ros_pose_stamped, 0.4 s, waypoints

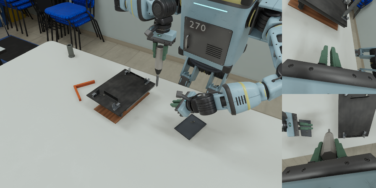R 437 -54 346, 0 1 -100, 18 -98 -1, 33. L 450 64 135, -22 -75 -63, -94 -1 34, 9. Base. Camera 1107 371 826, -59 -46 -67, -63 77 3
right_pose: {position: {x: 0.4367, y: -0.0543, z: 0.3455}, orientation: {x: -0.996, y: -0.092, z: -0.002, w: 0.003}}
right_gripper: {position: 0.0333}
left_pose: {position: {x: 0.4496, y: 0.0639, z: 0.1347}, orientation: {x: 0.688, y: -0.582, z: 0.177, w: 0.395}}
left_gripper: {position: 0.0091}
base: {forward: 0.0000, left: 0.0000, turn_left: 0.000}

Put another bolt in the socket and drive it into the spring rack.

right_pose: {position: {x: 0.4053, y: -0.1309, z: 0.3464}, orientation: {x: -0.996, y: -0.088, z: 0.001, w: 0.001}}
right_gripper: {position: 0.0010}
left_pose: {position: {x: 0.4207, y: 0.0944, z: 0.1087}, orientation: {x: 0.876, y: -0.408, z: 0.010, w: 0.258}}
left_gripper: {position: 0.0095}
base: {forward: 0.0000, left: -0.0001, turn_left: 0.000}
